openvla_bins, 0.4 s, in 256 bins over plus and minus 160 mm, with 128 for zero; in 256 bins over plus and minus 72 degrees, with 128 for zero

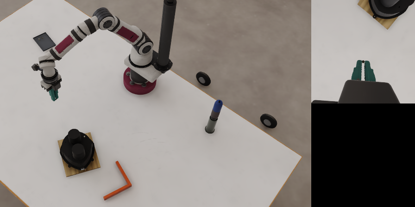R -449 -28 1779, -8 56 83, -63 61 -47, 6. Camera 1655, 6 -56 -83

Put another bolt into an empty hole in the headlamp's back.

147 192 102 120 130 104 1
